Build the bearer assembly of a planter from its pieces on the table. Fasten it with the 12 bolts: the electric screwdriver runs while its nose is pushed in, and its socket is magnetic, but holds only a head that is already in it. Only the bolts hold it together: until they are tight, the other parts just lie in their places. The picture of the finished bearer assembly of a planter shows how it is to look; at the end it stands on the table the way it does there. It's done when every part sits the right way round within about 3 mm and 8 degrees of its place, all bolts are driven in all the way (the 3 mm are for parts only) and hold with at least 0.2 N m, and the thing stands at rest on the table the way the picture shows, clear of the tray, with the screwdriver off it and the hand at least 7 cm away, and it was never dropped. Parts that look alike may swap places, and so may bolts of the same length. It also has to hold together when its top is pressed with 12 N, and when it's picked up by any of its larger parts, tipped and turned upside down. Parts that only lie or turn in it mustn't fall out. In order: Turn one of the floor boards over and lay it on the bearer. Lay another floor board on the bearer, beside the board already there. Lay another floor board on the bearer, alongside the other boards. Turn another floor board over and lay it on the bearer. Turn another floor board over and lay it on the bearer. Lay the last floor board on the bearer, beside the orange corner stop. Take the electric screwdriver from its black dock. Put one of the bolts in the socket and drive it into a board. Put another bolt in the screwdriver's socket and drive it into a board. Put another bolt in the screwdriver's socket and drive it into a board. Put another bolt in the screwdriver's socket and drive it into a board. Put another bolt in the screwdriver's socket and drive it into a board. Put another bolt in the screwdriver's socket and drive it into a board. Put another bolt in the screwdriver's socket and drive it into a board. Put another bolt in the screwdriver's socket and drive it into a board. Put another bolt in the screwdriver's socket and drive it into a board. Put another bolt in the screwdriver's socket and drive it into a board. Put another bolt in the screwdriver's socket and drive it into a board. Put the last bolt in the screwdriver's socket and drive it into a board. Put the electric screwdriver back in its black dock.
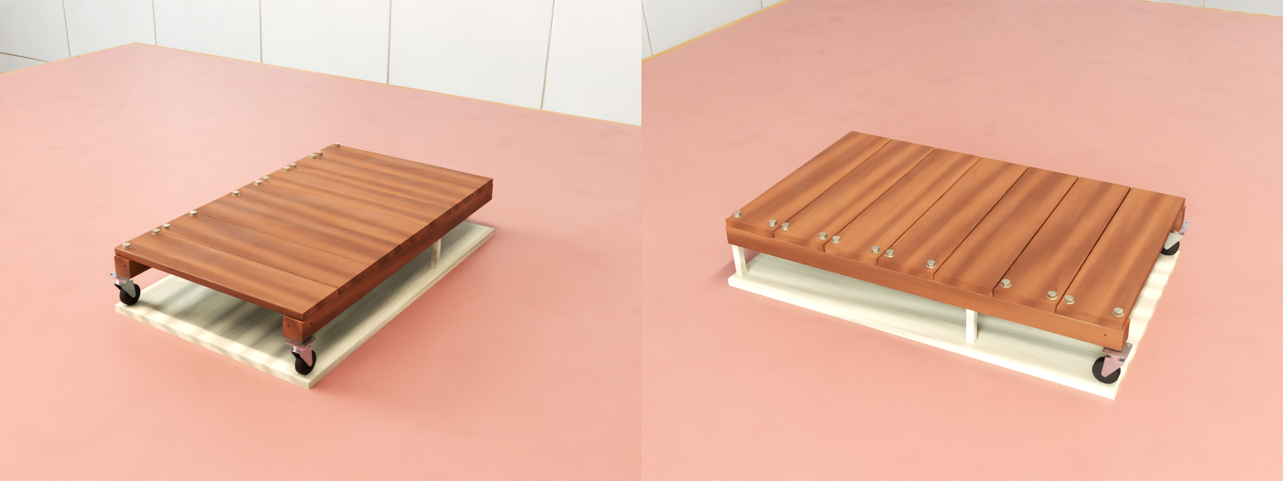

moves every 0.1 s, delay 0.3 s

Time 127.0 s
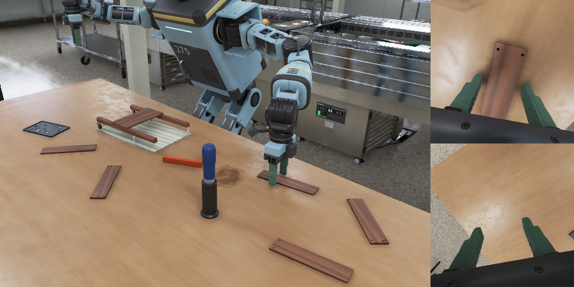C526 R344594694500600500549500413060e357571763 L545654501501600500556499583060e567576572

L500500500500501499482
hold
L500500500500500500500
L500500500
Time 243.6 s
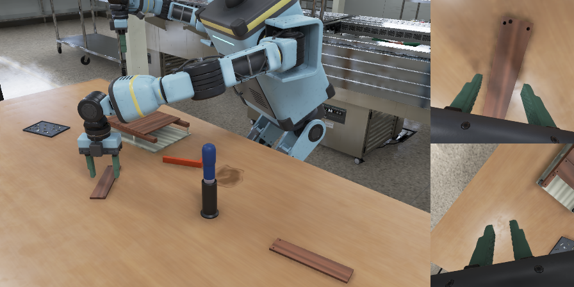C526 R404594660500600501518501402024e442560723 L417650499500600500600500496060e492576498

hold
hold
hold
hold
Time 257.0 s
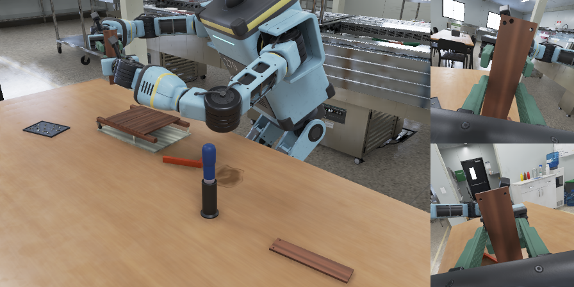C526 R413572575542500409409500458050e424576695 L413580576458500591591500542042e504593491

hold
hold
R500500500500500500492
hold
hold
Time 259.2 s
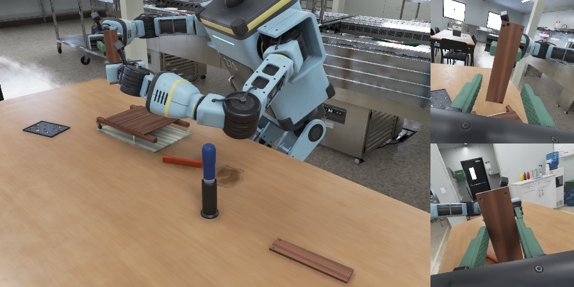C526 R414572575542500409409500458042e424576695 L421580559458501591591500542060e515595484

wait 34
R502502501500498503500 L504501498496501502500
R504506503500496507500 L509503494491503505500
R508513507501492516500 L517506488483506509500
R512521511502488525500 L524508482475509513500
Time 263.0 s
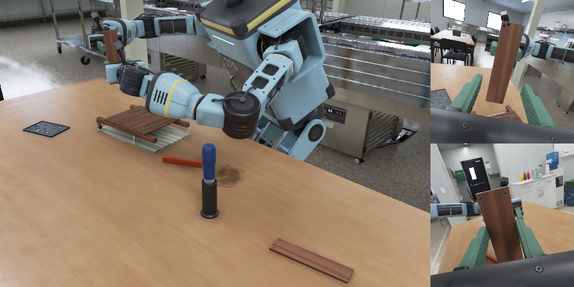C526 R414572576542500409409500458042e424576695 L421580560459501591591501541060e515595484

R513526514502486529500e499491498 L528511476471511514500e514473486
R512528516502484530500 L529514472470512513500
R510528517502483530500 L529513470471512511500
R508530517503482529500 L529512468471512510500
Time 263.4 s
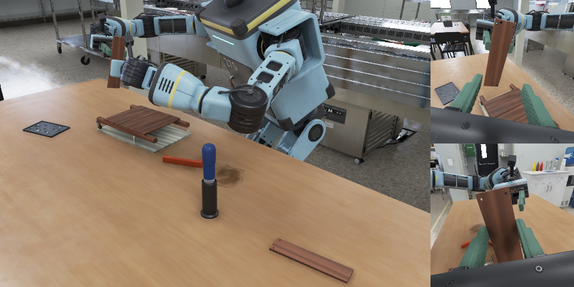C526 R418579579552516416420475446042e424575694 L429583553466522591593526528060e518589480

R506530518503481529500 L529511465471512509500
R504529519504481528500e499490498 L529511463472512507500
R501528521505481527500 L529510462473513506500
R499528523505480527500 L530510460473513504500
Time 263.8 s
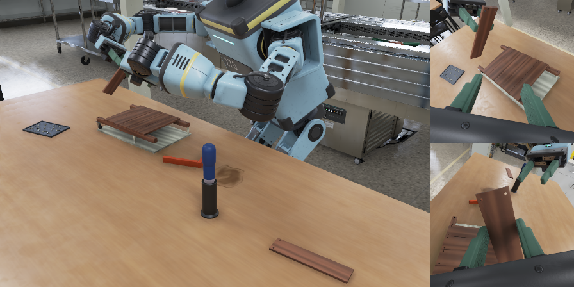C526 R422592587559544432454448428042e424572694 L442589539475556579588547494060e526579474

R497527524505480527500 L531510458474512502500e522484494
R495525524506479526500 L533508457475511501500
R493523523508479525500 L533504456477511499500
R490523524509479525500 L533502456478510498500
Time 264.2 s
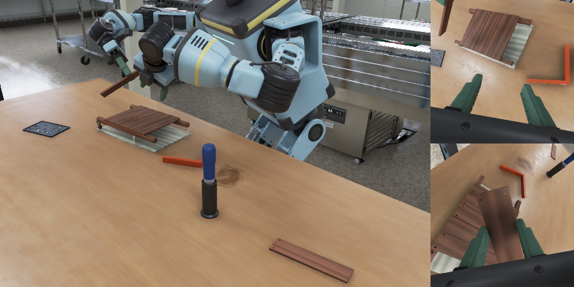C526 R422604596552571453501444417042e424568693 L455593522482582555580545459060e534572471

R487520524510479525500e500489500 L534500456479510497500
R486519525511479524500 L535500457481509495500e523493498
R486514523511481522500 L533499462484508494500
R487509520510483519500 L529498469486507494500
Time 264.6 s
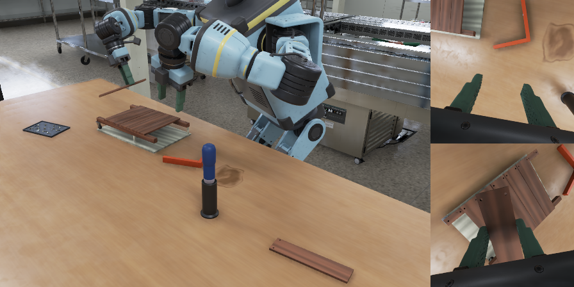C526 R418615607531592476547463420042e424565694 L470595502489596526571526435060e545567469

R491508516508488513500 L522500478490505495500
R494505510505493508500 L514499486494502497500
R496502505503497504500 L506500493497501499500
L502500497
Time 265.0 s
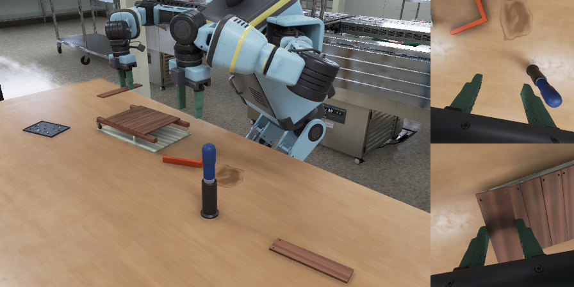C526 R413620616505600497575494434042e424561694 L484595486499600504564504423060e554565468

R500500500500500500500
hold
hold
hold
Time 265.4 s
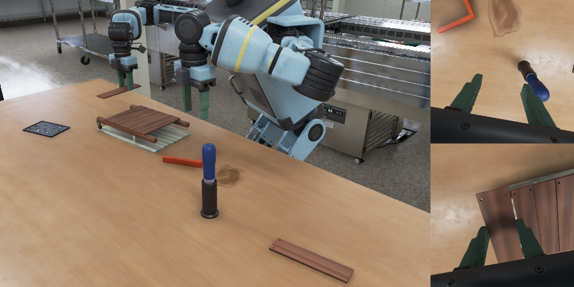C526 R411621618500600501577501437042e424560694 L486594483500600500563500422060e557565468

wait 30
R500500499
R499506498
R498514497
R498523494501499500500
R498529491
R497526491
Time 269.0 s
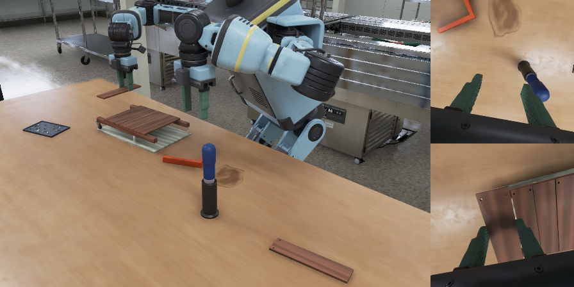C526 R411622618500600500577500437042e424561694 L486594483500600500563500422060e557565468

R497519493500500500500
R498512496
R499508498
R499505500
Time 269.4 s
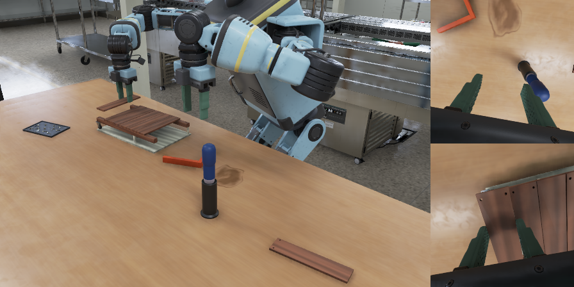C526 R410633615500600502578501437042e422566689 L486594483500600500563500422060e557565468

R499504500
R500503500
R500502500
R500501500
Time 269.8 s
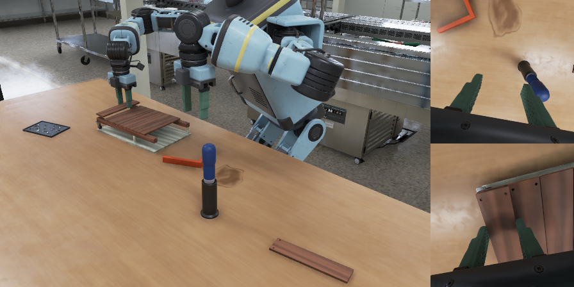C526 R410637613500600502578501437042e422568688 L486594483500600500563500422060e557565468

hold
hold
hold
hold
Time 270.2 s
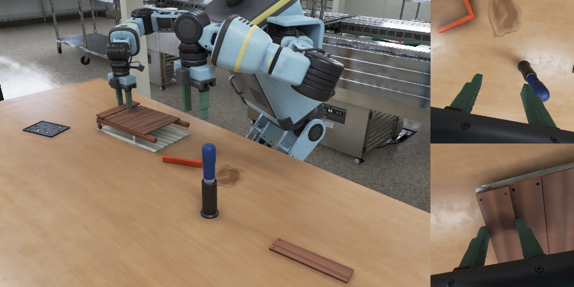C526 R410638613500600502578501437042e422568688 L486594483500600500563500422060e557565468

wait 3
R500500501
R500501501
hold
R500501500
R500501500
R500501500
R500502500
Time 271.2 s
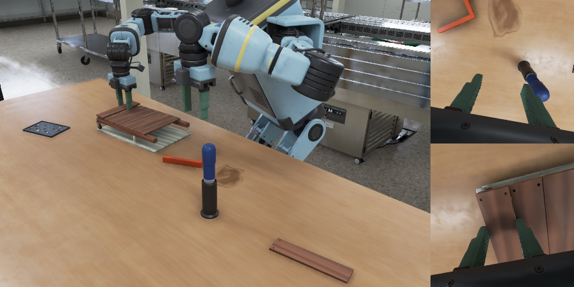C526 R410639614500600502578501437042e422569688 L486594483500600500563500422060e557565468

R500502500
R500502500
R500502500
hold
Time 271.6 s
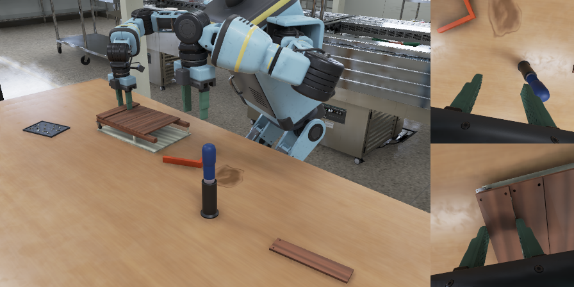C526 R410639614500600502578501437042e422569688 L486594483500600500563500422060e557565468

R500500500
hold
hold
hold
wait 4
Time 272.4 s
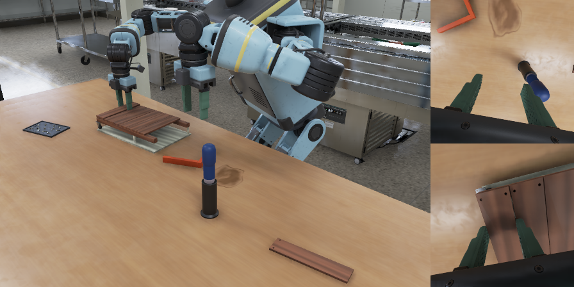C526 R410639614500600502578501437042e422569688 L486594483500600500563500422060e557565468

R500500500500500500514
R500500500500500500508
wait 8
R500499500
R500497500500500500474
R500496500
hold
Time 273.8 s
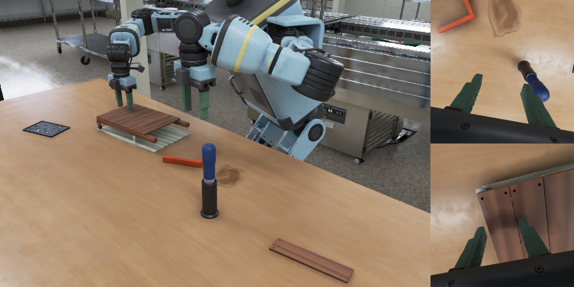C526 R410639614500600502578501437050e422569688 L486594483500600500563500422060e557565468

hold
hold
R500501500
R500502500
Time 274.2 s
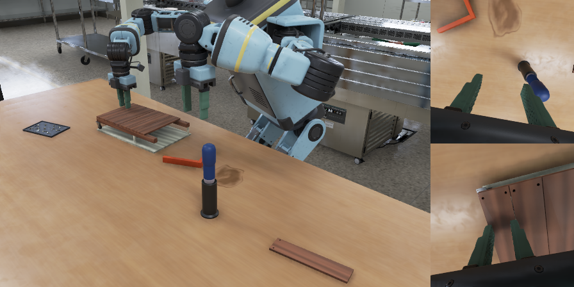C526 R410638614500600502578501437024e422569688 L486594483500600500563500422060e557565468

R500503500
R500503500
R500503500
R500502500
R500503500
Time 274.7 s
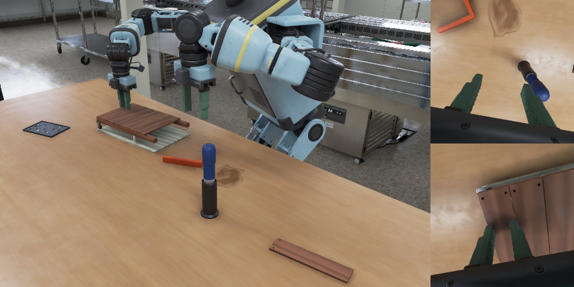C526 R410639614500600502578501437024e422569688 L486594483500600500563500422060e557565468

hold
R500500500
hold
hold
hold
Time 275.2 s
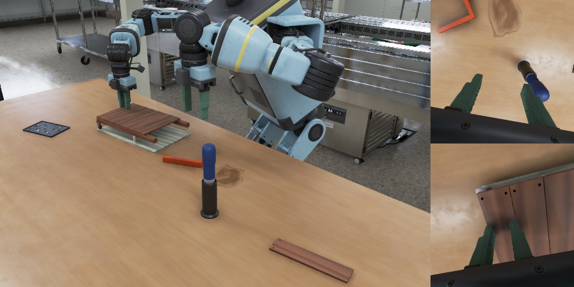C526 R410639614500600501578501437024e422569688 L486594483500600500563500422060e557565468

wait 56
R500494500 L502498496500498500500
R500486501 L504494489500494500500
R500475508500503500500 L507490479500488500500
R500466517500507500500 L510488470500483500500
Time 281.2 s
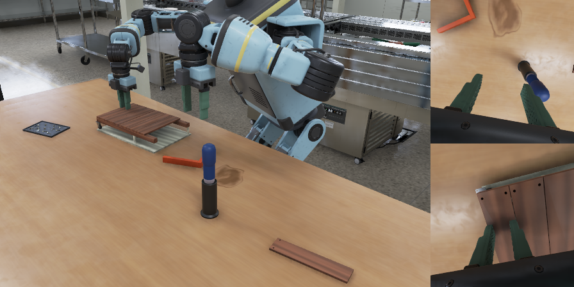C526 R410639614500600502578501437024e422569688 L486594483500600500563500422060e557565468

R499463526500512500500 L513487466500479500500
R498467532500515499500 L515487467500477500500
R497470536500516499500 L516492467500476500500
R497471537500517500500 L515499466499476500500
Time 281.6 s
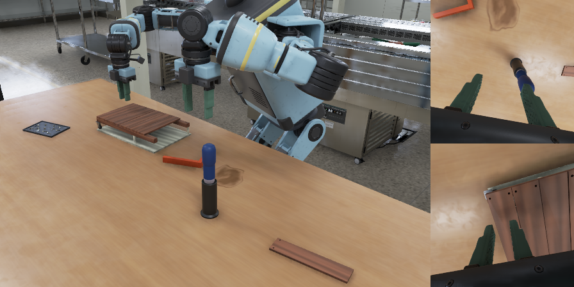C526 R409629617500600501575501433024e423565692 L489591475500600500575500434060e560564469

R496470536500518500500e517489530 L514508467499475500500
R495470536501519500500 L512514469500475500500
R495470537501518500500 L510520473500475500500
R495472537500517500500 L508525477499475500500
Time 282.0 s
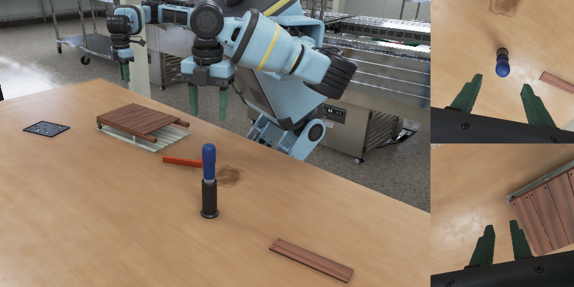C526 R408615633501600501556500417024e430561707 L495587460500600500594500465060e565564469

R495473534500515500500 L508527479499475500500
R497476530500512500500 L509528479500476500500
R498481523500508500500 L509530479500476500500
R498489515501505500500 L509531479500475500500
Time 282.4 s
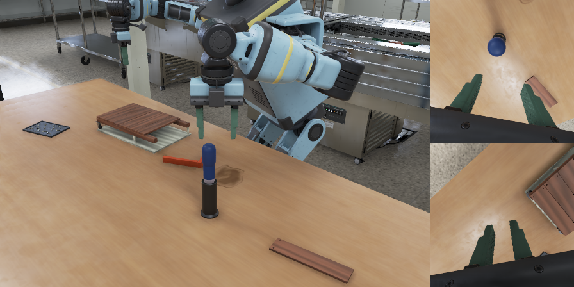C526 R406602649500600500532500405024e438558719 L500596448500600500600500503060e570565470

R498495507 L508532479500476500500
R499498502 L507532479499477500500
L507531480499479500500
L506527483500483500500
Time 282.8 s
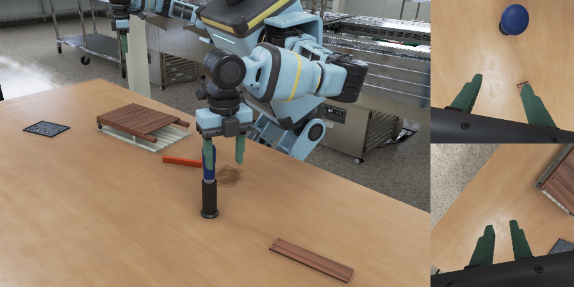C526 R405594659500600500519500402024e443557724 L504609439501600500592499540060e573567470

L505520487500488500500
L504513492499493500500
L502507496499496500500
hold
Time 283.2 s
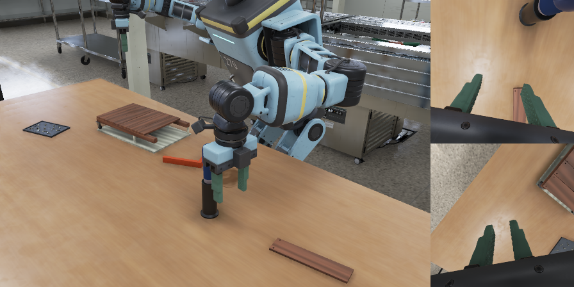C526 R405593660500600501518501402024e443557724 L507622430501600500575499566060e572569470

hold
hold
hold
B500500505
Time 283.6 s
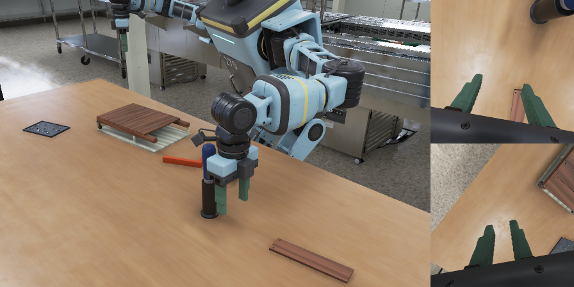C526 R405593660500600501518501402024e443557724 L508626428501600499570500572060e572570470

B500501519
B500501536
B500502547
B500502546
B501501535
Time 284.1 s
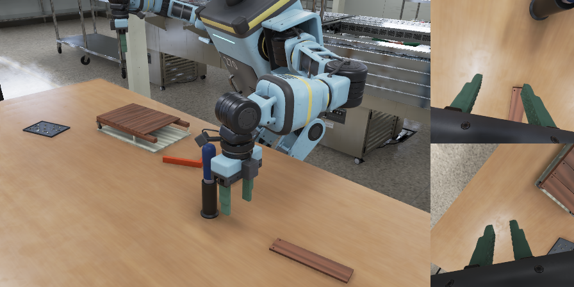C526 R404593657500600501520501402024e441557722 L512626427501600499568500573060e575570471

B501500516
hold
hold
hold
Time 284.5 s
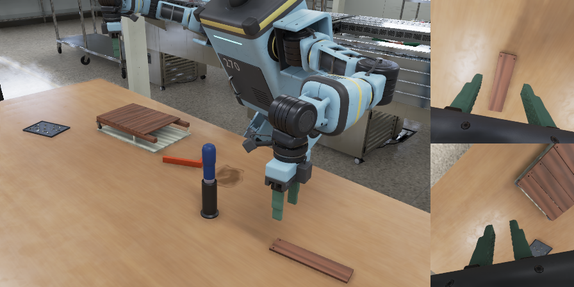C526 R401593637500600501533501406024e428557706 L538626423501600500558500582060e594570475

hold
hold
hold
hold
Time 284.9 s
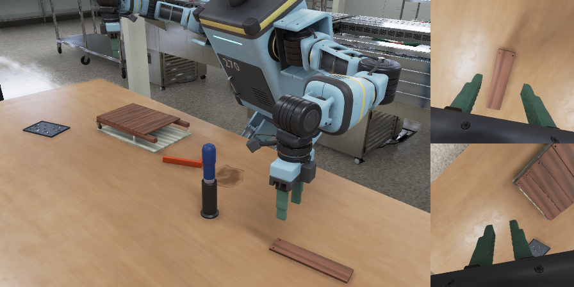C526 R400593637500600501533501406024e427557706 L538626423501600500558500582060e595570475

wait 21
L501504499
L503510499
L506519497
L510526494
L510530494
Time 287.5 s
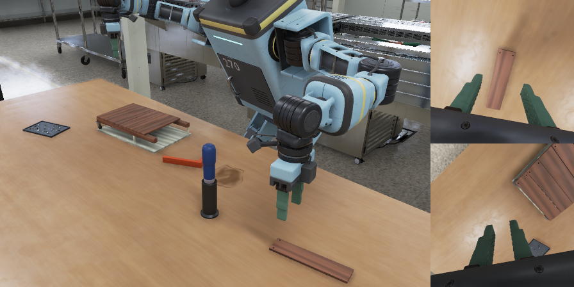C526 R400593636500600501533501406024e427557706 L538626423501600499558500582060e595570476

L509531495
L507530496
L505527497
L502523500
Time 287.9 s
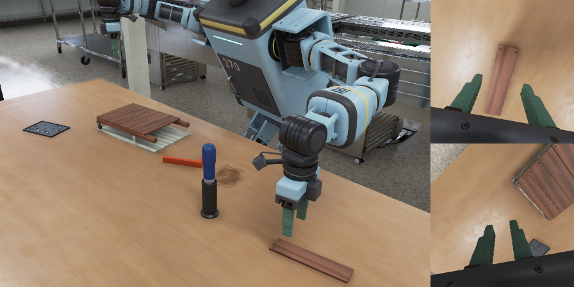C526 R400593636500600501533501406024e427557706 L542637421501600500558500582060e595572476

L501518501
L501512501
L500507500
L500503500
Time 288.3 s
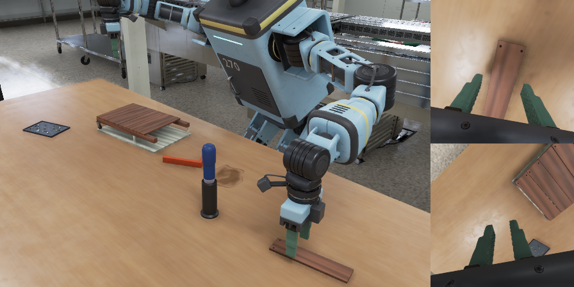C526 R400593636500600501533501406024e427557706 L544649420501600500558500582060e594574476

L500501500
hold
hold
hold
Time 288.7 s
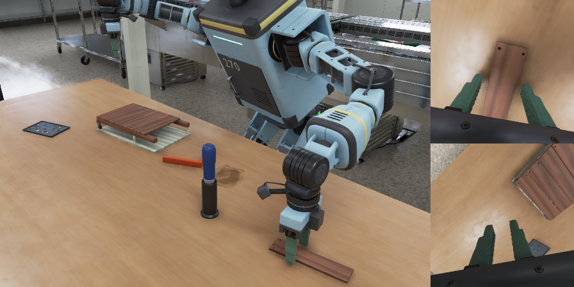C526 R400593636500600501533501406024e427557706 L544653420501600500558500582060e593575475

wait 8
L500501500
L500502500
L500503500
L500503501
L500502501
L500501500
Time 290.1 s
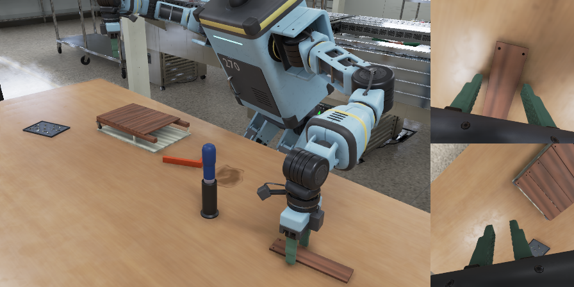C526 R400593636500600501533501406024e427557706 L544653420501600500558500582060e593576475

L500501500
L500502500
L500502500
L500502500
L500502500501500500500
